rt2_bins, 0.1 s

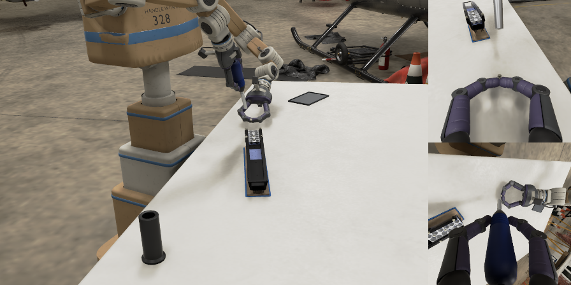R 402 -96 187, -1 52 -85, -15 84 51, 26, tips 0 -21 145, 0 21 146. L 387 6 21, 16 -85 -51, -98 -18 0, 0, tips 0 7 130, 0 -6 130. Base. Camera 1107 -1338 558, -51 78 -37, 85 53 -6

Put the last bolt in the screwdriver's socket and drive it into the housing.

0 127 134 118 128 128 128 232 128 128 128 128 128 128 128 128 125 128 128 128 255 128 128 128 128 128 128 128 128 128
